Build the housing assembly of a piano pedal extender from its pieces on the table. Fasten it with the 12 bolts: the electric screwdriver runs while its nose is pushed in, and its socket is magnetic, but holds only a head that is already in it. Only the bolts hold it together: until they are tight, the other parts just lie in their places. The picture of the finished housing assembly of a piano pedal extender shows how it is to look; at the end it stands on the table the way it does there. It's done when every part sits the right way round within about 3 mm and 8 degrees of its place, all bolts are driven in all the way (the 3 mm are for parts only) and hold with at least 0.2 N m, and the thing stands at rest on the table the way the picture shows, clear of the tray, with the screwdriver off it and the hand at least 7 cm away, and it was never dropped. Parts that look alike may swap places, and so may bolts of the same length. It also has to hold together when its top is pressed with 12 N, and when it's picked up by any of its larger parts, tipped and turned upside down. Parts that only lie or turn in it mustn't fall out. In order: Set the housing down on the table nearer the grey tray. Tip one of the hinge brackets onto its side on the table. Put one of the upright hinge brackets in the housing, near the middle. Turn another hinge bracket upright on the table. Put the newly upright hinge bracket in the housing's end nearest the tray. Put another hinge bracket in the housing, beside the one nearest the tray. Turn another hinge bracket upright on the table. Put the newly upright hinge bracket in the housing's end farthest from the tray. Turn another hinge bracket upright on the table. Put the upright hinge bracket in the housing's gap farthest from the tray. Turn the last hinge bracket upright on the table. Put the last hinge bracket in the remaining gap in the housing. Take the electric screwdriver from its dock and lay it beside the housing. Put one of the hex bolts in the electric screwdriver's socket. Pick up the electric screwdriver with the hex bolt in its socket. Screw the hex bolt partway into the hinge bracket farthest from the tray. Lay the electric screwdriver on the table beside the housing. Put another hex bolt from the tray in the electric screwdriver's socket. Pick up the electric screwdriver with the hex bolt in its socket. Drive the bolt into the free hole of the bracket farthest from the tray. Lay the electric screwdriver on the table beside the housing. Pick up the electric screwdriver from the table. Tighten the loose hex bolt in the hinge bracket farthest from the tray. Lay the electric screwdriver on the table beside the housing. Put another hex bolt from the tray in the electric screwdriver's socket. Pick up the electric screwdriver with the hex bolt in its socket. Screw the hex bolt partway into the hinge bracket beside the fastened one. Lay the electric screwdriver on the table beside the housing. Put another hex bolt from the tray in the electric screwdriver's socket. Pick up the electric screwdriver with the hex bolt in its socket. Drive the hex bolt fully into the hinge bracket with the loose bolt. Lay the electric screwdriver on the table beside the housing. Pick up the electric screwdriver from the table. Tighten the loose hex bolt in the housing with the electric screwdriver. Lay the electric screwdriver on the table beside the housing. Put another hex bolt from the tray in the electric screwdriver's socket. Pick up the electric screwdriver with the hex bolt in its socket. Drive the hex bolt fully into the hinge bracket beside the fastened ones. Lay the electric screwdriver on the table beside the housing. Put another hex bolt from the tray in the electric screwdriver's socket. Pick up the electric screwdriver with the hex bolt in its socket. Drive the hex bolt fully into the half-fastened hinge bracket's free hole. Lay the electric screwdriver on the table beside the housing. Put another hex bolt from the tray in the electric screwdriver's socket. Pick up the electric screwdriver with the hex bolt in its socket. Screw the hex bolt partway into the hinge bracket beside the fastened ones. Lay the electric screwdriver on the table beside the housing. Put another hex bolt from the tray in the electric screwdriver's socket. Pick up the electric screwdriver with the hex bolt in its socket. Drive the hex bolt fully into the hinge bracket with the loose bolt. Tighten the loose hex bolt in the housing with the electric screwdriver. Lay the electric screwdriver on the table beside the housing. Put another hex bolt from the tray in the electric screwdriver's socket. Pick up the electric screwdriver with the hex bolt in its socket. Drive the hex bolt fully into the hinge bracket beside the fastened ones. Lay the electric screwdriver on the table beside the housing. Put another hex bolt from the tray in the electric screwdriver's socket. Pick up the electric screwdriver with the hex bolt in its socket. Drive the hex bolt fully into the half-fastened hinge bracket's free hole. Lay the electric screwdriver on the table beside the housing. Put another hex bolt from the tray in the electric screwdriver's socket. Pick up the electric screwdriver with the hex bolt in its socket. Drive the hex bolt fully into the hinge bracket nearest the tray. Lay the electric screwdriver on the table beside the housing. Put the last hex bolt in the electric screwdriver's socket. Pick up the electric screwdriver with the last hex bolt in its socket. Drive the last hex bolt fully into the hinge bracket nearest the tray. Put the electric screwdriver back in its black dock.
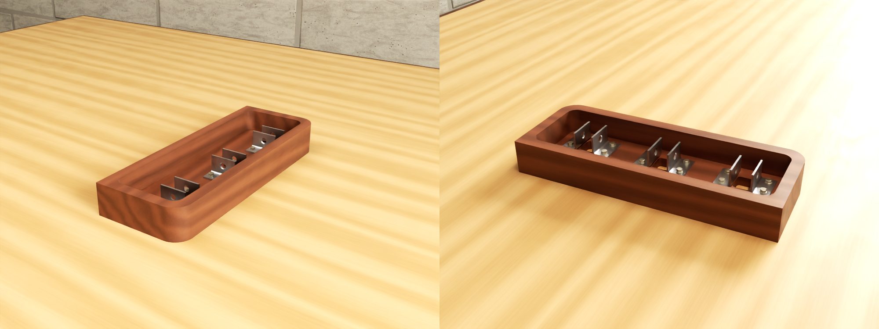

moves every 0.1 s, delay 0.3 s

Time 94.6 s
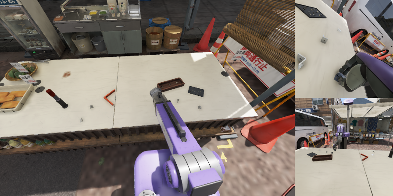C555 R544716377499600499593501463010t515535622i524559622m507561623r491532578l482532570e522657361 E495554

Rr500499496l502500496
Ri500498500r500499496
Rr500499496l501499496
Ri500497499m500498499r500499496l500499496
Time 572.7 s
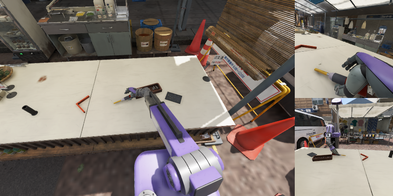C554 R454705405446584492452477585054t515513622i521582623m504582623r487582619l472583606e504664365 E495554

hold
hold
hold
hold
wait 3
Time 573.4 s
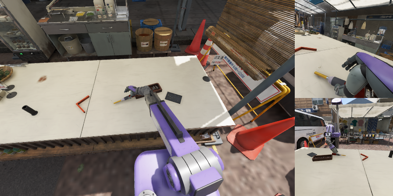C554 R454702405446584492452477585054t515513622i521582623m504582623r487582619l472583606e504660365 E495554

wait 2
Rt500498501i499503500m500496499r500499500
Rt500491501i497510498m500485496r500489499l501496501
Rt500483501i495517497m501469485r501470488l504476499
Rt500481500i495518496m502461470r503455468l507460487
Rt501485499m502470469r503463465l508457469
Rt500492499r502480475l504473470
Rm501495490r501494490l503490479
Rr501499497l503497490
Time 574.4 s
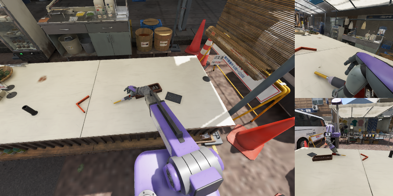C554 R454702405446584492452477585062t515498623i517597621m505553609r488553609l476561606e504660365 E495554

Rr501499497l502499496
Rr501498494l501498496
R500499500t501501500i500499500r500498495
R492499500500497498500t501505500i500496501
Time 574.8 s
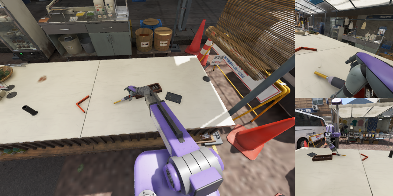C554 R454702405446584492452477585065t515490622i516603619m506537587r491533584l481534575e504660365 E495554

R480501502501492495500t501508500i500493502
R466504502503485491500t500510500i500491503l501500500
R457507503504478487500t500510499i500491502
R452509501506472483500t499510495i499489495
